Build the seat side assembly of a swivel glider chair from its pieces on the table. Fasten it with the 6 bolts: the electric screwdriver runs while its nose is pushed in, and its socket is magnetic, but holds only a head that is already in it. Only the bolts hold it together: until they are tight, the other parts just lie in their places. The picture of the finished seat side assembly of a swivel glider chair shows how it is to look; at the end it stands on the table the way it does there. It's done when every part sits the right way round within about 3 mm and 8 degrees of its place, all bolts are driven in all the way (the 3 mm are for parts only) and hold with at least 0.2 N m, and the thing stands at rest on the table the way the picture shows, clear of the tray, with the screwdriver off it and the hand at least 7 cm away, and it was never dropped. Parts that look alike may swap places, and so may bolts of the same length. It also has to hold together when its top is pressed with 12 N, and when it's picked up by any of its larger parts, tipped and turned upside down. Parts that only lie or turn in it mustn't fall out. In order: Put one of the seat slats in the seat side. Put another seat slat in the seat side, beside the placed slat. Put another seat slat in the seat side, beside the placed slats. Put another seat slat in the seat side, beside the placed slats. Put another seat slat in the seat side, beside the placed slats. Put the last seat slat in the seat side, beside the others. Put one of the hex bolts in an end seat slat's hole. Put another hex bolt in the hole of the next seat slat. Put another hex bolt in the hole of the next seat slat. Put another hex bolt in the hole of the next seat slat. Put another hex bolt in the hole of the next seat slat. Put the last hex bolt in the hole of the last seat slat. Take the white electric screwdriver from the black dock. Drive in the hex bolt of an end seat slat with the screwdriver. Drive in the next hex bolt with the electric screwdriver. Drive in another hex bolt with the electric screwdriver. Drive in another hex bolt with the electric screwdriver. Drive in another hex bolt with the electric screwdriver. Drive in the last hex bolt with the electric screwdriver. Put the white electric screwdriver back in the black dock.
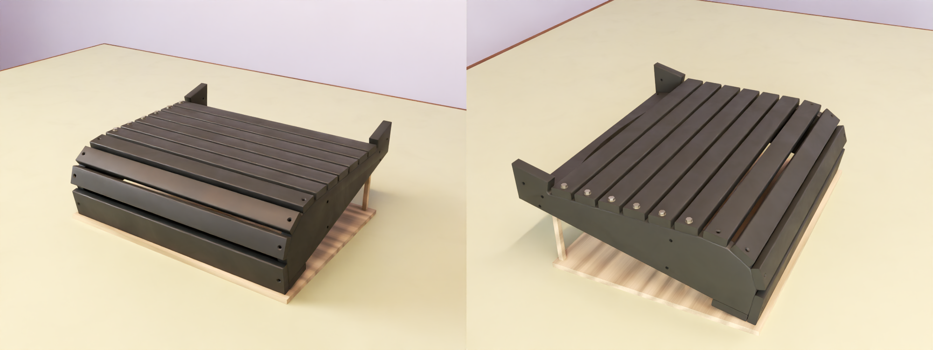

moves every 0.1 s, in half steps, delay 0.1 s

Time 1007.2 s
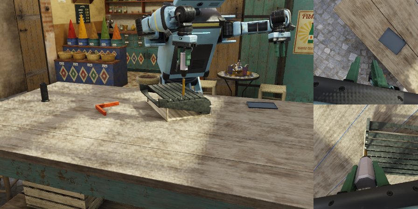C519 R529561567500600500438500579033e484522627 L672565647507597475404500474026e699527730

R493502496
hold
hold
hold
hold
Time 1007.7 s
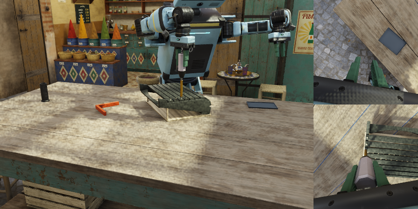C519 R527561566500600500438500578033e483522627 L672565647507597475404500474026e699527730

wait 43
R499500502
hold
R500502500
R500504500
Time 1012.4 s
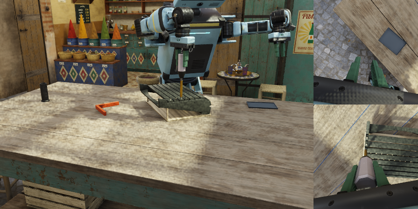C519 R527562566500600500438500579033e483522627 L672565647507597475404500474026e699527730

R502506501
hold
R500504500
R498506499
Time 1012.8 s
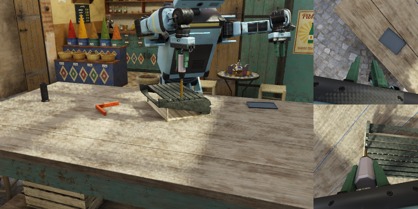C519 R527562566500600500438500578033e483523627 L672565647507597475404500474026e699527730

hold
hold
R500504500
R500506500
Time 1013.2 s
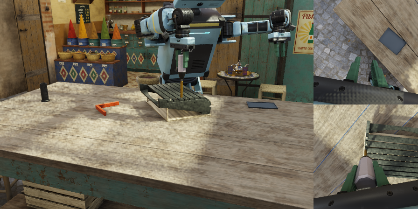C519 R527562566500600500438500578033e483523627 L672565647507597475404500474026e699527730

hold
hold
R500504500
R500506500
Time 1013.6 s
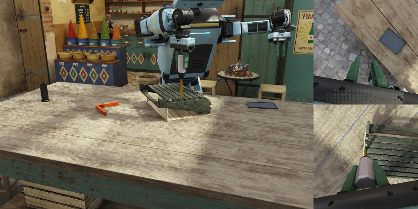C519 R527563566499600500438500579033e483523627 L672565647507597475404500474026e699527730

hold
R500506500
hold
R500508500
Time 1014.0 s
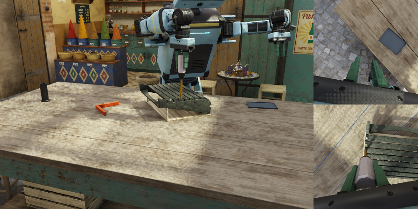C519 R527563567499600499438500579033e483523627 L672565647507597475404500474026e699527730

hold
R500508500
hold
R498508499
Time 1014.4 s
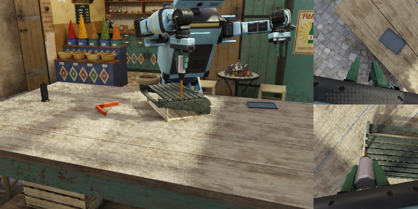C519 R527563567499600499438500579033e482523627 L672565647507597475404500474026e699527730

hold
hold
hold
hold
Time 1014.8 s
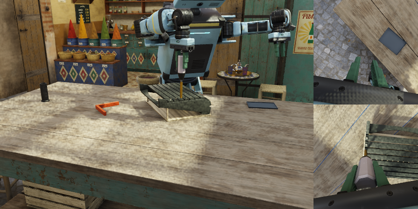C519 R527563566500600499438500578033e482524627 L672565647507597475404500474026e699527730

R500508500
hold
hold
hold
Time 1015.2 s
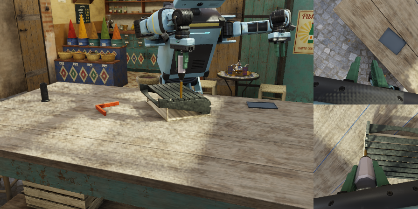C519 R527563567500600499438500579033e482524627 L672565647507597475404500474026e699527730

R500510500
hold
R500510500
hold
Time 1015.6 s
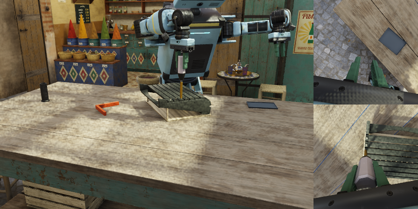C519 R527564567500600499438500579033e482524627 L672565647507597475404500474026e699527730

R501510498
hold
hold
hold
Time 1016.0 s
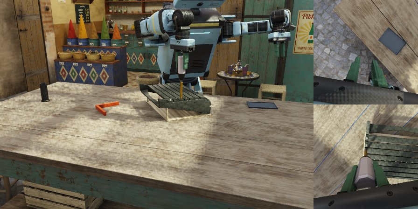C519 R527564566499600500438500578033e482524627 L672565647507597475404500474026e699527730

R500510500
hold
hold
R501510498
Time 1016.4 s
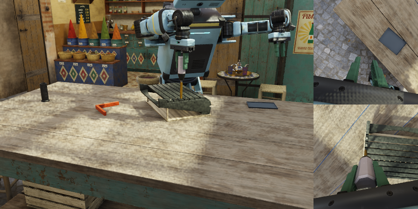C519 R527564567500600499438500579033e482524627 L672565647507597475404500474026e699527730

hold
R500510500
R500510500
hold
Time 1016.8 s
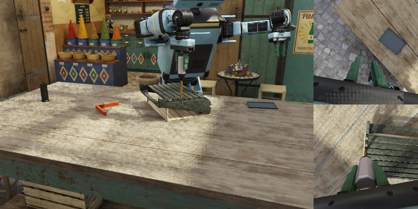C519 R527564567499600499438500578033e482524627 L672565647507597475404500474026e699527730

hold
hold
R500510500
hold
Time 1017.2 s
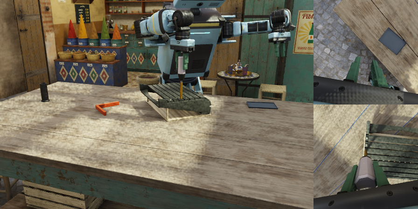C519 R527564566499600499438500579033e482524627 L672565647507597475404500474026e699527730

hold
hold
hold
hold
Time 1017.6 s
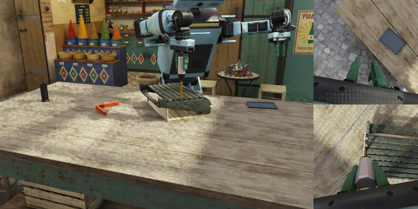C519 R527565567500600499438500579033e482524627 L672565647507597475404500474026e699527730

hold
hold
hold
hold
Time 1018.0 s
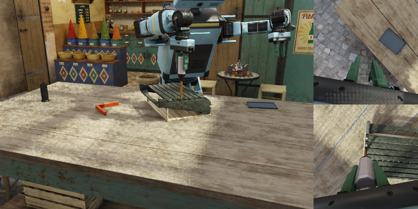C519 R527565567500600499438500579033e482524627 L672565647507597475404500474026e699527730

hold
R500510500
hold
hold
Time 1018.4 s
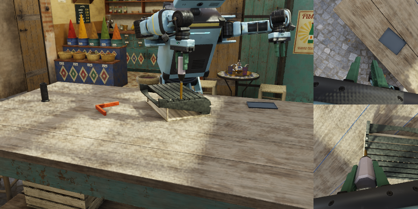C519 R527565567500600499438500579033e482524627 L672565647507597475404500474026e699527730

hold
R501510498
hold
hold
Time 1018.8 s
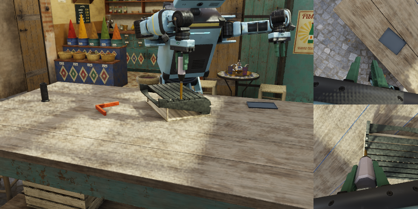C519 R527565566500600500438500579033e482524627 L672565647507597475404500474026e699527730

hold
R500510500
hold
hold
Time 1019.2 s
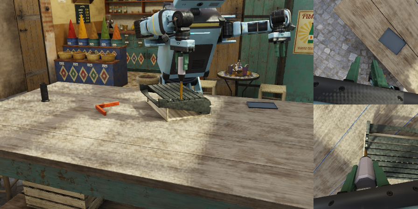C519 R527565566499600499438500578033e482524627 L672565647507597475404500474026e699527730

hold
R500510500
hold
hold
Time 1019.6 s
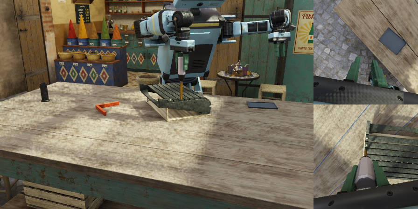C519 R527565566500600499438500578033e482524627 L672565647507597475404500474026e699527730

hold
hold
hold
hold
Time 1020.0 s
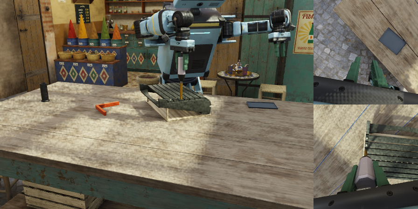C519 R527565566500600499438500579033e482525627 L672565647507597475404500474026e699527730

hold
hold
hold
hold
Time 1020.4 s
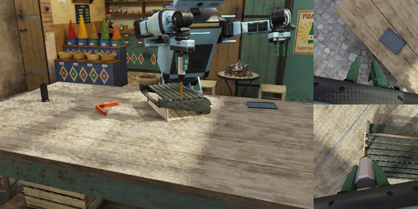C519 R527565566500600499438500579033e482525627 L672565647507597475404500474026e699527730

hold
hold
hold
hold
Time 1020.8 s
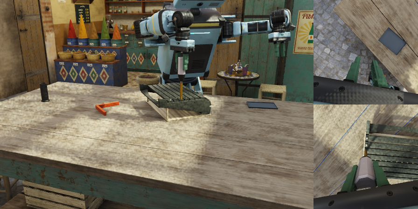C519 R527565566500600499438500579033e482525627 L672565647507597475404500474026e699527730

hold
hold
hold
hold
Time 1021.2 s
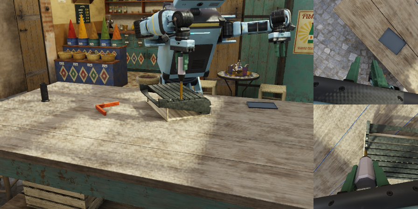C519 R527565566500600499438500579033e482525627 L672565647507597475404500474026e699527730

hold
hold
hold
hold
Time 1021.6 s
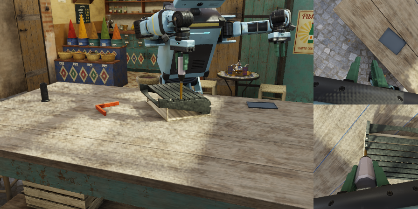C519 R527565566500600499438500579033e482525627 L672565647507597475404500474026e699527730

hold
hold
hold
hold
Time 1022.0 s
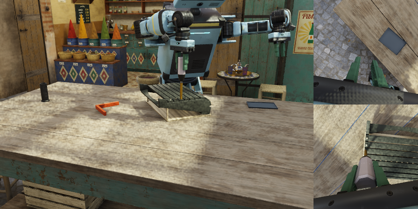C519 R527565566500600499438500579033e482525627 L672565647507597475404500474026e699527730

hold
hold
hold
hold
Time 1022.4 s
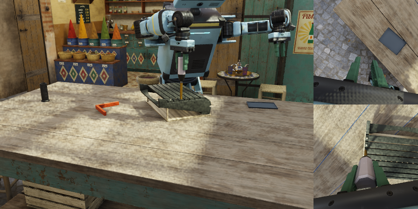C519 R527565566500600499438500579033e482525627 L672565647507597475404500474026e699527730

hold
hold
hold
hold
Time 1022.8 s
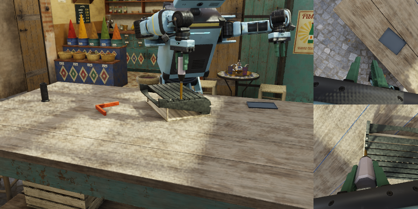C519 R527565566500600499438500579033e482525627 L672565647507597475404500474026e699527730

hold
hold
hold
hold
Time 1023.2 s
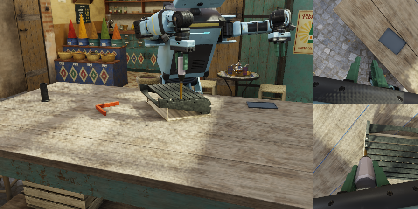C519 R527565566500600499438500579033e482525627 L672565647507597475404500474026e699527730

hold
hold
hold
hold
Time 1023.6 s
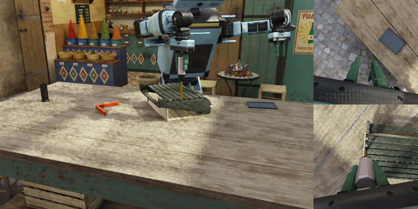C519 R527565566500600499438500579033e482525627 L672565647507597475404500474026e699527730

hold
hold
hold
hold
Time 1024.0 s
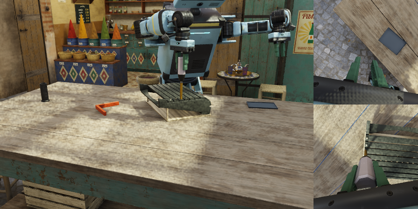C519 R527565566500600499438500579033e482525627 L672565647507597475404500474026e699527730

hold
hold
hold
hold
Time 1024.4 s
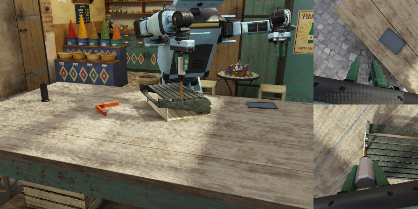C519 R527565566500600499438500579033e482525627 L672565647507597475404500474026e699527730

hold
hold
hold
hold
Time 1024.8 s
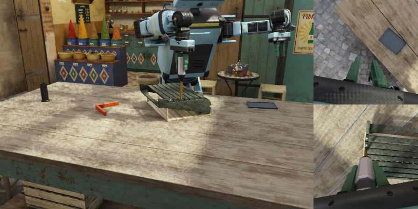C519 R527565566500600499438500579033e482525627 L672565647507597475404500474026e699527730

hold
hold
hold
hold
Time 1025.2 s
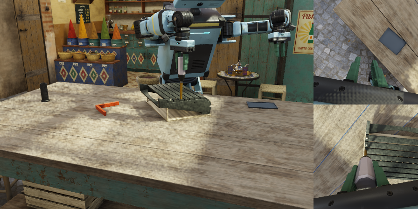C519 R527565566500600499438500579033e482525627 L672565647507597475404500474026e699527730

R500506500
R500500500
R500490500
R498482499
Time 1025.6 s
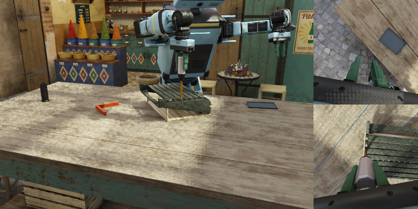C519 R527564566500600499438500579033e482524627 L672565647507597475404500474026e699527730

R491476495
R481474493
R475488492
R472498488
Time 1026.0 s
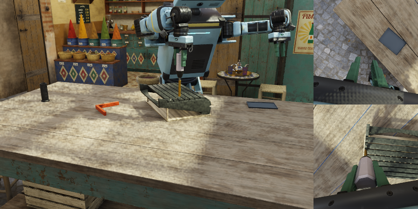C519 R524560565500600500438500578033e483522627 L672565647507597475404500474026e699527730

R481504493
R494504499
R500502500
hold
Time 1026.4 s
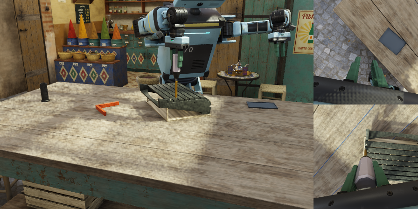C519 R521561564500600500438500578033e481523628 L672565647507597475404500474026e699527730

hold
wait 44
R499500502
hold
R500502500
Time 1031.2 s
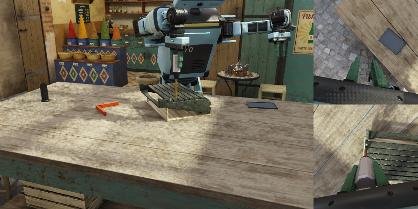C519 R521562564500600500438500578033e481523628 L672565647507597475404500474026e699527730

R500504500
R499504502
R498506499
R498506499
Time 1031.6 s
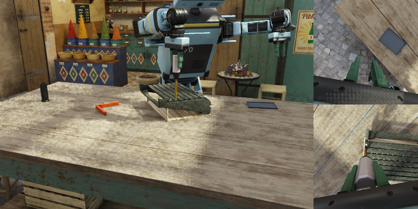C519 R521562564500600500438500578033e481523628 L672565647507597475404500474026e699527730

hold
hold
R500506500
hold
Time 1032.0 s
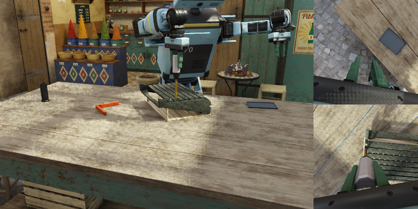C519 R521562564500600500438500578033e481524628 L672565647507597475404500474026e699527730

R498508499
hold
hold
R499508497
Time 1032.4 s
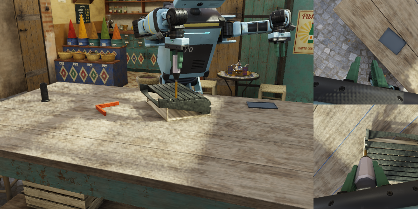C519 R521563564500600500438500578033e480524628 L672565647507597475404500474026e699527730

hold
hold
R500510500
hold
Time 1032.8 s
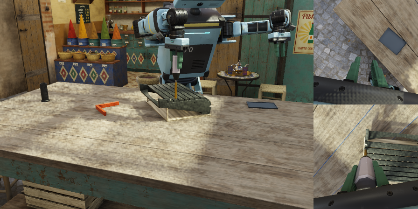C519 R521563564499600500438500579033e481524628 L672565647507597475404500474026e699527730

hold
R500508500
hold
hold
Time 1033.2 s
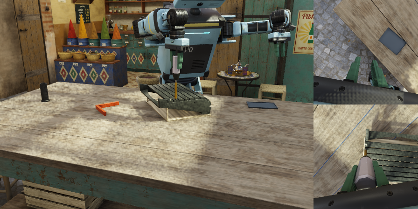C519 R521563564499600500438500579033e480524628 L672565647507597475404500474026e699527730

R499508497
hold
hold
hold
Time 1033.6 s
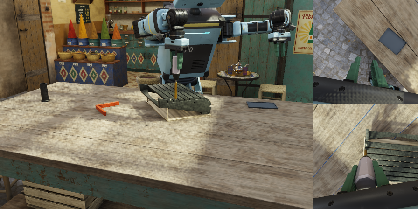C519 R521563564499600500438500578033e481524628 L672565647507597475404500474026e699527730

hold
hold
hold
R500508500
